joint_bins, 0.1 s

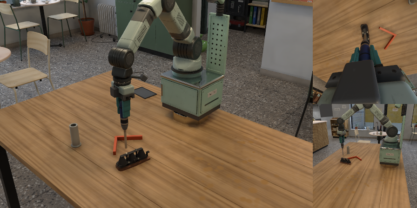R joints -11 38 1 90 -1 52 24, 528 75 259, 2 0 -100, -20 -98 0, 31. Camera 1294 986 883, -65 -62 -45, -69 73 -1

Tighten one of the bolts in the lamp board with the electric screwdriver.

128 130 128 129 128 125 128 0
